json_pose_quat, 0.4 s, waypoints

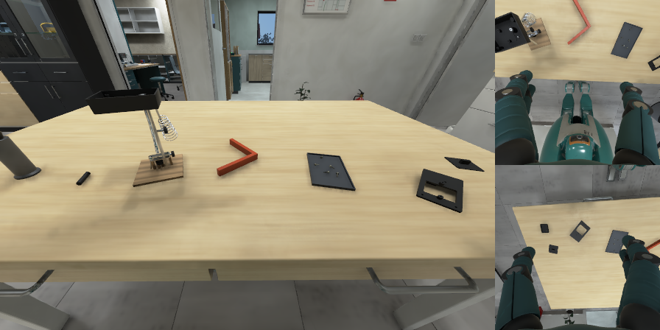R 395 -448 371, 0 0 -100, 0 100 0, 126, tips 0 -75 146, 12 74 147, -12 74 147. L 490 25 371, 1 0 -100, 0 -100 0, 126, tips 0 75 145, 12 -74 147, -12 -74 147. Base. Head 0 35. Camera 195 0 270, 82 0 -57, 0 -100 0
{"right": {"position": [0.395, -0.448, 0.371], "rotation": [0.001, -0.001, -1.000, 0.002], "gripper": 0.126, "thumb": [0.000, -0.075, 0.146], "index": [0.012, 0.074, 0.147], "middle": [-0.012, 0.074, 0.147]}, "left": {"position": [0.490, 0.025, 0.371], "rotation": [0.002, -1.000, -0.002, -0.003], "gripper": 0.126, "thumb": [0.000, 0.075, 0.145], "index": [0.012, -0.074, 0.147], "middle": [-0.012, -0.074, 0.147]}, "base": [0.000, 0.000, 0.000], "head": [0.001, 0.613]}

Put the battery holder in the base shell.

{"right": {"position": [0.395, -0.448, 0.370]}, "left": {"position": [0.490, 0.025, 0.370]}, "base": [-0.007, -0.041, -0.002]}
